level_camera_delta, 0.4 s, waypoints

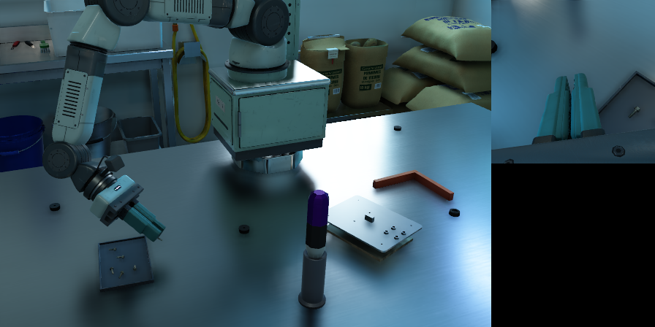R -179 550 816, 77 55 -31, -37 -1 -93, 6. Camera 1364, 0 44 90, 100 1 0

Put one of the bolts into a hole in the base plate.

R606485552507456536494
